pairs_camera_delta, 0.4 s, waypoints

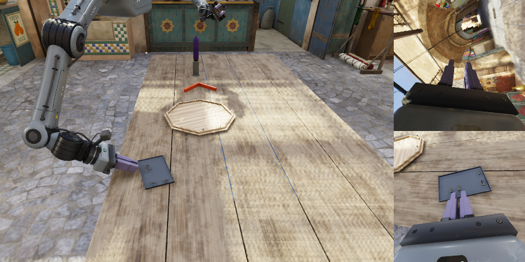R -211 116 856, 79 34 51, 30 52 -80, 10. L 117 -609 1298, 4 35 -94, 59 74 31, 27. Base. Camera 595, 1 -84 -54

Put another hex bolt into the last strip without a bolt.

R: position x=+40 y=+1 z=+15 | L: position x=+0 y=+0 z=+0
